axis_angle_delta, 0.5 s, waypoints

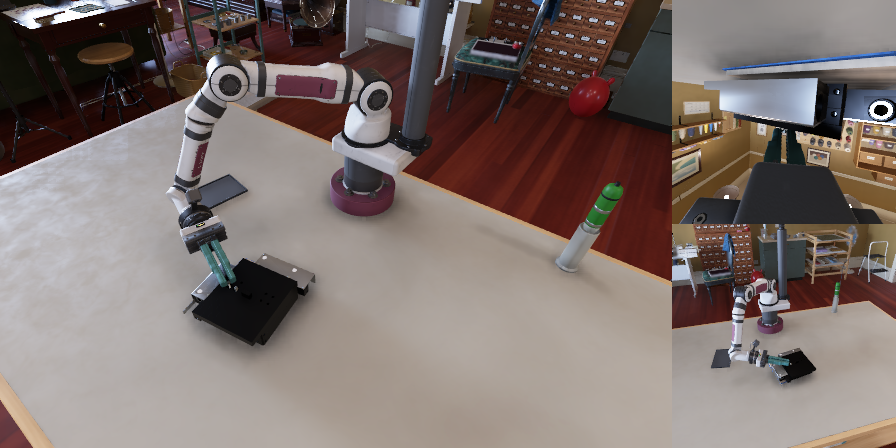R 444 -15 77, 35 93 -15, -94 35 3, 6. Camera 693 424 652, -59 -43 -68, -60 80 1

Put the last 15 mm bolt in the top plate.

position: 0.0 0.0 -0.2; rotation: -0.39 0.91 -0.15 0.1; gripper: 0.0
